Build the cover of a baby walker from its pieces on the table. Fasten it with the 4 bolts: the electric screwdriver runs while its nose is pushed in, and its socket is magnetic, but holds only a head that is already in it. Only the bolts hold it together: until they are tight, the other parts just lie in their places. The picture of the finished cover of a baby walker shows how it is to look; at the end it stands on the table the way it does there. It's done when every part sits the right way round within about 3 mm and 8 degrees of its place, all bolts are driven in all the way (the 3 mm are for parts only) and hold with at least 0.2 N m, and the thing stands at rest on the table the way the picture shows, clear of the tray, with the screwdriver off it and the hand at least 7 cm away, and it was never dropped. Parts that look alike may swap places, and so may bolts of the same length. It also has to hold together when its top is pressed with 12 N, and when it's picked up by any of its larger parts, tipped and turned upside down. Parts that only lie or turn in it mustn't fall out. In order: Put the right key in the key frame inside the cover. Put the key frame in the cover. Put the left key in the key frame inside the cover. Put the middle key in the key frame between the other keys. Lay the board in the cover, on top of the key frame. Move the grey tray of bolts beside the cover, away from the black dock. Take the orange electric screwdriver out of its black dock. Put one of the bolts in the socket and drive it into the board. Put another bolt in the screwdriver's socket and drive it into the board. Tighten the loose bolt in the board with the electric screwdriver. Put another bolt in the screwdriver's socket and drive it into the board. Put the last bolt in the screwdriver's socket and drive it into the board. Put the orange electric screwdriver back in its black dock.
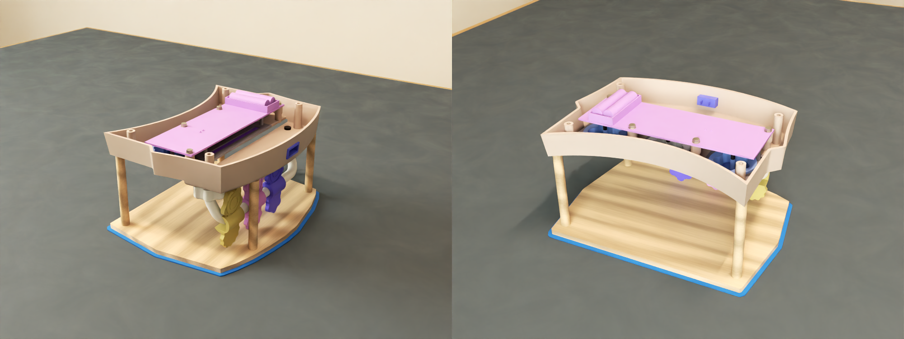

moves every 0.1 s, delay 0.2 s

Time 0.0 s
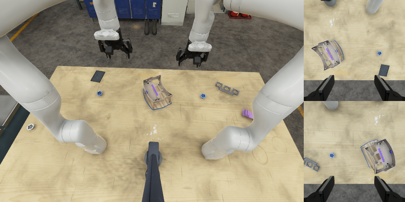C560 R549626376500600499400500505085e592531312 L458614378500600500400500505085e418529310

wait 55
R502501501500501500500 L498502500
R506505503500505500500 L494507501499498500500
R513510506500509500500 L488514502499496499500
R521515509500514500500 L481524504498494499500
R525517511500517500500 L476532504498492499500
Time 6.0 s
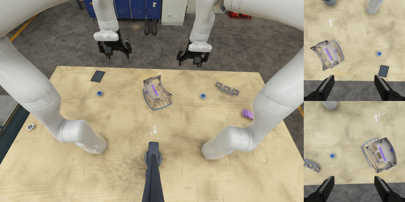C560 R550627376500600499400500509085e592531312 L456616378500600499400500503085e417529310

R527519512500518500500 L470538504497491498500
R527520512500519500500 L467540504497490498460
R528521512500519500500 L467542505497490498460
R527521511500519500500 L470542504498490499460
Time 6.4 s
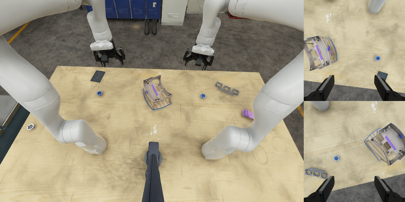C560 R563636382500600499407500538085e594532314 L443633380503600495401503489085e414530314

R527520511501519500500 L468541503498490499460
R527520510501519500460 L467540502497490499460
R527521509500518500460 L466541504497490499469
R527521509500519500460 L467542505497490499500
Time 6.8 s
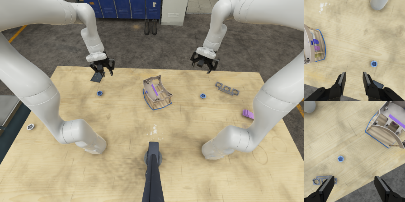C560 R573644386499600499420500560085e596534317 L431649382506599491403503476034e411531320

R529521508501519500500 L467542507497490500500
R529519506501518500474 L467541508497490500500
R529518504500519500500 L468540506497490500500
R528518502500519500500 L469537505497490500500
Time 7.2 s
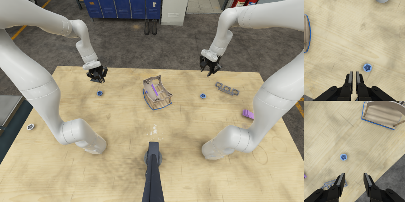C560 R585653389499600499440500580039e599536322 L417667384508599487408503462007e404537332

R529518502501519500500 L474532504497492500500
R530520501501519500500 L478527503498493500500
R529519502500518499500 L485520501499495500500
R529518502500518499500 L491512500499497500500
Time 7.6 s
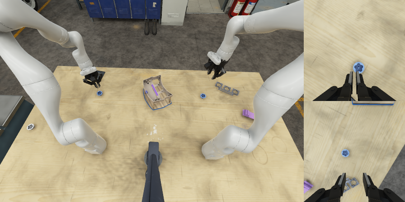C560 R597661391498600500465500594039e602538325 L405683386511598483414501450007e396545345

R529519501500519500500 L496505500
R530520499500519500500
R529519499501519500500
R530518498501519500500
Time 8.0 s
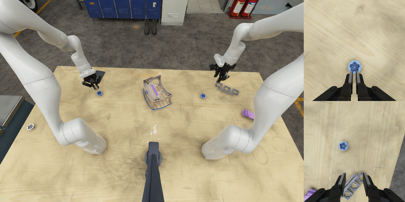C560 R610670391499600499493501600039e606541329 L401687386512598482416500446007e392549349

R529519497500519500500
R529519496500519500500 L500500500
R530518495500519499500
R530518495501518499500
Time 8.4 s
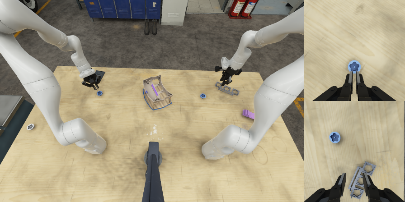C560 R624679390498600500525501597039e612545334 L401687386512598482416500446007e392549349

R528517496501517500500
R526514497500515500500
R518509499500510500500
R511505499500506500500
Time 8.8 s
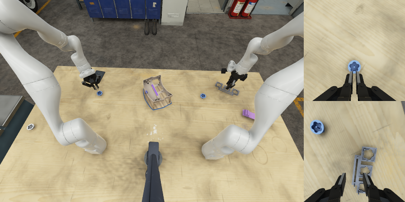C560 R635686388499600501547500589039e616548337 L401687386512598483416500446007e392549349

hold
R501501500500501499500
hold
hold
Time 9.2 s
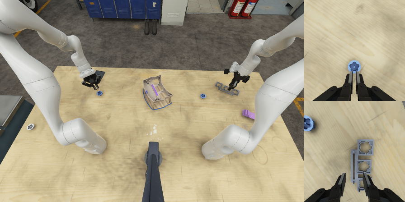C560 R639688388499600500554500584039e619550338 L401687386512598482416500446007e392549349

hold
R500500500
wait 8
R500501500
R499508500 L502506496
R499516500500500501500 L505513492
R499520501 L506516491
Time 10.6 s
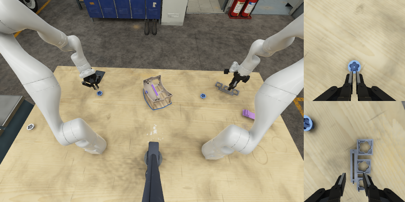C560 R639688388500600501554500584039e619551339 L401687386512598483416500446007e392549349

R500519502 L505514494
R499516500 L503511495
R500511500 L502506497
R500507500 L500503500
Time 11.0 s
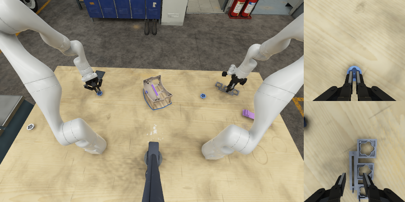C560 R639696388498600500554500584039e622555343 L403694383512598482416500446007e392551352

R500507500 L500504500
R500505499 L500504500
R500502500500500500475 L500504500
L500504500
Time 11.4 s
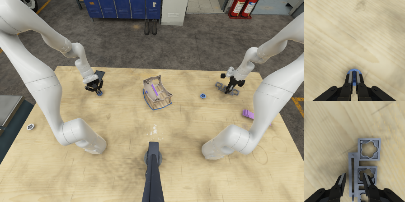C560 R639700388499600501554500584039e622556344 L403695382512598482416500446007e392552352

L500504500
hold
L500502500
hold
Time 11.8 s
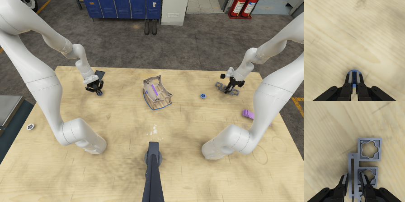C560 R639700388499600501554500584026e622557345 L403697382512598483416500446007e392553353

L500502500500500500495
hold
hold
hold
hold
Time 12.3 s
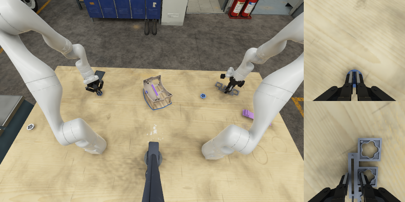C560 R639700388499600501554500584025e622557345 L403697382511598483416500446003e392553353

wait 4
Re512501494 Le470508495
hold
hold
hold
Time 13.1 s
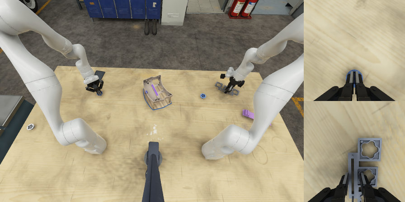C560 R639700388499600501554500584025e625557343 L403697382511598483416500446003e385554352

hold
hold
R500496500
R500488500
R497478501
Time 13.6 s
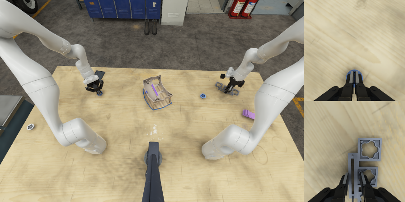C560 R639700388499600501554500584025e625557343 L403697382511598483416500446003e384554352

R493470500500501500500
R484464499500503500500
R473462498500505500500
R463467497499506500500
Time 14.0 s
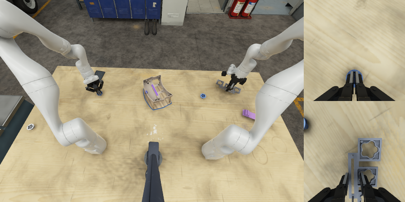C560 R637692388499600501554500584025e622552339 L403697382511598483416500446003e384554352

R458475497499507500500
R454484496500507501500
R450491494500506501500
R449496494500506500500
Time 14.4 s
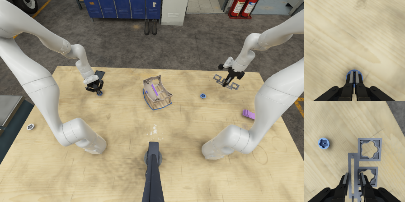C560 R623678387499600501561500579025e611543332 L403697382511598483416500446003e384554352

R450498495500506500500
R451498496500506500500
R450495497500506501500
R449494497500506501500
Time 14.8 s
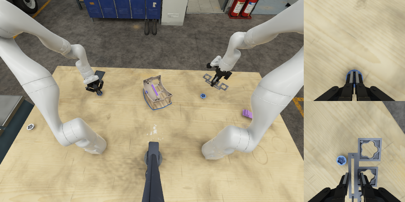C560 R601675385499600501569500573025e599539329 L403697382511598483416500446003e384554352

R450495496500506500500
R451496495500506500500
R452495496500506501500
R452494497500506501500
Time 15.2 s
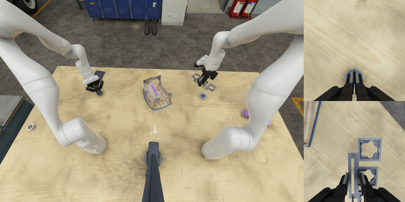C560 R579673384498600501575500566025e588537328 L403697382511598483416500446003e384554352

R451494496500506500500
R449495494500506500500
R448496494500506500500
R448496494500506501500
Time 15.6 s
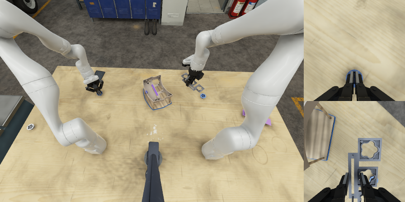C560 R558671382498600502581501558025e579537327 L403697382511598483416500446003e384554352

R448495495500506501500
R448494497500507500500
R447494498499507500500
R449494497499506500500
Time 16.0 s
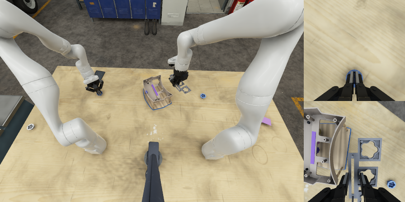C560 R536669379498600502586501550025e569538327 L403697382511598483416500446003e384554352

R452495495500506501500
R457498495500505501500
R466503497500504500500
R478508499500503500500
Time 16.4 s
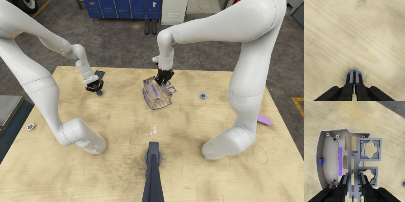C560 R512666378498600501591502540025e555542328 L403697382511598483416500446003e384554352

R491513500
R499512501
R501507500
hold
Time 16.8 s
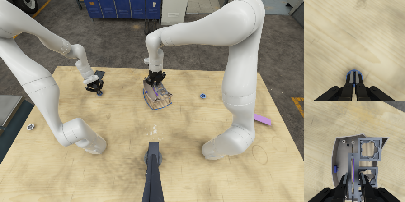C560 R504669377498600501593501537025e550545330 L403697382511598483416500446003e384554352

R501501500
hold
hold
hold
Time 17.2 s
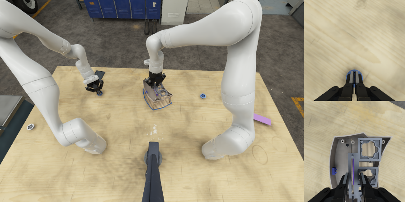C560 R504671377498600501593502537025e550545331 L403697382511598483416500446003e384554352

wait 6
R500503500
R500506500
R500508500499500500500
R500507500499500501500
R501506501498500503500
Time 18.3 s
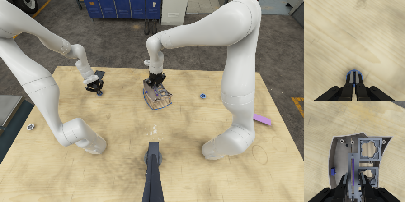C560 R504672377498600501593502537025e550546331 L403697382511598483416500446003e384554352

R501505500496500504500
R501502500495500504500
R501501499495500503500
R501501500496500502500
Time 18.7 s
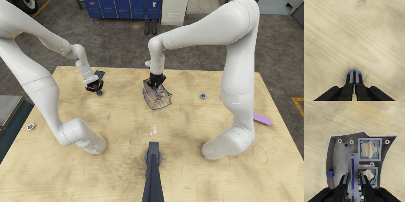C560 R504675378494600498593506537025e551547334 L403697382512598483416500446003e384554352

R500503500497500500500
R500503500
R500503501
hold
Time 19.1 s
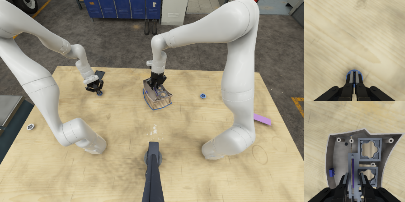C560 R504676377492599492592511537025e553549338 L403697382511598483416500446003e384554352

R499501502
R499501502501500501500
R500501502502500501500
R500502501503500502500
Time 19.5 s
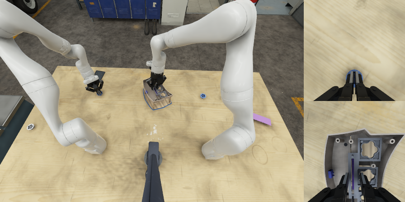C560 R504676378492599492592510537025e553549339 L403697382511598483416500446003e384554352

R500502501504500502500
R500502501503500501500
R500501500502500500500
hold
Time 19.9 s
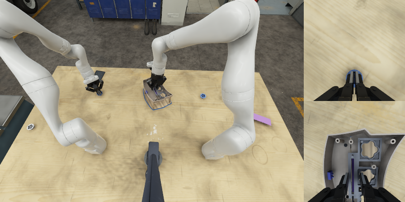C560 R504678378490599496592511537025e554548337 L403697382512598483416500446003e384554352

R500500499
R501500498
hold
R502500500
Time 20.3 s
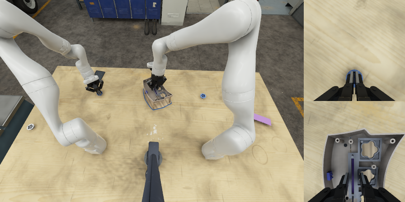C560 R504678378490599498592510537025e553547336 L403697382511598483416500446003e384554352

hold
R502500501
R502501501501501499500
R501502501502501497500
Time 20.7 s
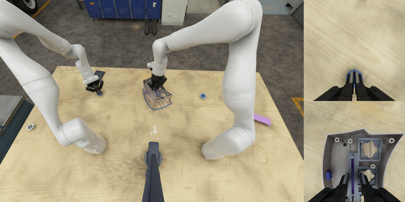C560 R505678378490599498592511538025e554547336 L403697382512598483416500446003e384554352

R500502500502500495500
R500503500502500494500
R500503500502500495500
R500503500
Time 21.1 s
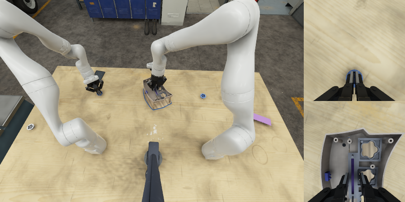C560 R505678378493600500593506537025e551547335 L403697382511598483416500446003e384554352

R500502500
R500502500
hold
R500502500500500500500
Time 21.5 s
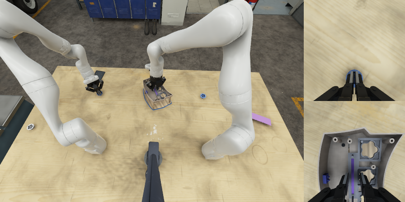C560 R505679378498600502593501538025e548548334 L403697382511598483416500446003e384554352

R500501500
hold
hold
hold
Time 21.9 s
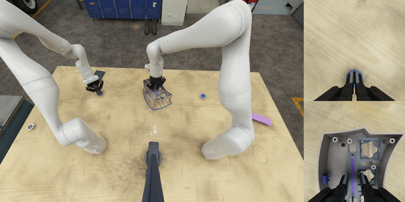C560 R505679378498600501593501538025e547548334 L403697382511598483416500446003e384554352

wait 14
R500501500500500500514 L500500500
R500501500500500500510 L500493500
L502482500
L507470503
R499498501 L515463503500499500500
R498491499 L524460504
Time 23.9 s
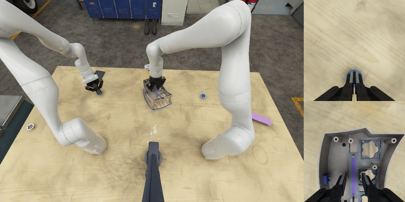C560 R505680378499600501593501537036e547548334 L404692382512598483416500446003e386550347

R499483500 L531461504500499500500
R502474501 L537463503499498500500
R507470502500502500500 L540467502499498500500
R518474506501508499500 L544474505500498500500
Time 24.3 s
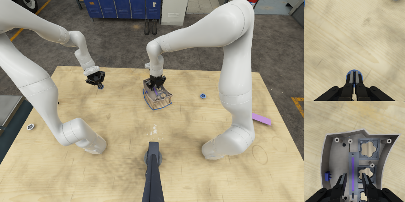C560 R505676378498600501593501538036e548547333 L413677384512598484416501445003e392544341

R529483508501514498500 L547481506
R538490509501517498500 L551489506500498500500
R539493508501518498473 L554495505
R541497506501518498500 L555500506500498499500
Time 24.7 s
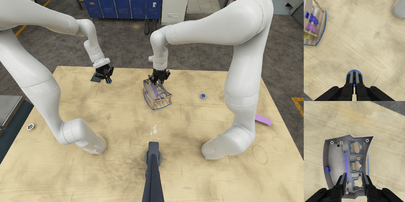C560 R512666380500600503596499527036e554542328 L431665386512598484418500443003e401540339

R542499505501518498500 L554501506500498499500
R542500506502518498500 L553502505
R540501506502517498500 L553502505500499500500
R541500505502517497500 L553501505501498500500
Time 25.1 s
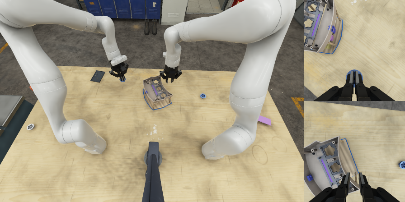C560 R530664383503600504600497500010e560539324 L455664388512598484420500440003e411543345

R542499504502517497500 L553500505501498499500
R543498503503517498500 L552499505501498499500
R543498501503518498500 L551499505500498500500
R541500497503518498500 L551499505500498500500e534512510
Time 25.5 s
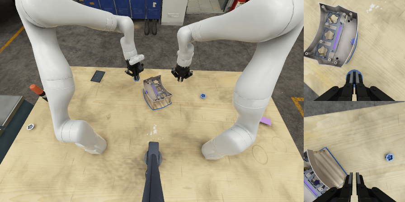C560 R550664385508599506596494471007e565536321 L481664390513598484422500438003e426548353

R540502495503517499500 L549500506
R537507494503517499500 L541505506501499499500
R535514494503517498500 L530512505
R532521492503517498500 L515516504
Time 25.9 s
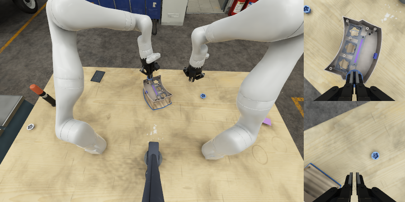C560 R568664384511599508584495447007e569534318 L502664393513598484423500436003e440554357

R530525492504517498500 L504514502500499500500
R526530491504517499500 L499508501
R522532491504517499500 L499503500
R520529491504515499500
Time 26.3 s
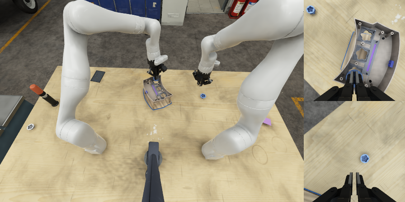C560 R580672381515598509570496429007e568535321 L508670394513598485424500435003e443557360

R516523492503512499500
R513517494502508499500
R507511496502505500500
R503506498501503500500
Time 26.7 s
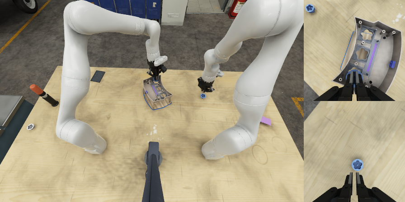C560 R590685377519598510551499414007e566540330 L507670394514598485424501435003e443557360

hold
hold
hold
hold
